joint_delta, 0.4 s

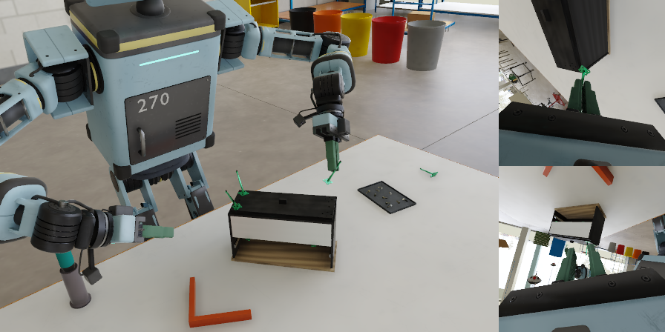R joints 83 65 -80 96 -40 57 66, 466 -235 203, 1 86 -50, -88 -23 -42, 22. L joints 84 63 -78 118 -116 47 -104, 514 212 202, 50 -44 -75, -13 82 -56, 4. Torso joints 468. Base. Camera 1137 -484 716, -72 51 -48, 61 79 -7

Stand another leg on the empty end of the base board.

R500500500501500499500500 L517404489487336577537496 B500500500
